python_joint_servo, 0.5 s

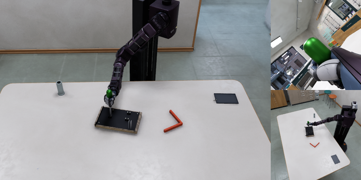R joints -40 24 63 78 53 18 80, 108 -715 200, 88 -47 9, -48 -87 13, 0, tips 29 54 86, 17 31 57, 5 30 57, -8 27 54, -18 26 52. Torso joints 687. Base. Camera 819 -1646 1328, -39 64 -66, 85 53 1
arm.servo_j([-0.694, 0.422, 1.106, 1.359, 0.931, 0.309, 1.392])
arm.gripper.move(0.000)
arm.move_thumb(0.029, 0.054, 0.086)
arm.move_index(0.017, 0.031, 0.057)
arm.move_middle(0.005, 0.030, 0.057)
arm.move_ring(-0.008, 0.027, 0.054)
arm.move_little(-0.018, 0.026, 0.052)
torso.move(0.687)
base.move(0.000, 0.000, 0.000)

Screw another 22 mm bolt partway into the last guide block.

arm.servo_j([-0.693, 0.427, 1.094, 1.342, 0.928, 0.327, 1.402])
arm.move_thumb(0.029, 0.055, 0.085)
arm.move_index(0.018, 0.039, 0.046)
arm.move_middle(0.004, 0.040, 0.050)
arm.move_ring(-0.009, 0.036, 0.046)
arm.move_little(-0.018, 0.034, 0.040)
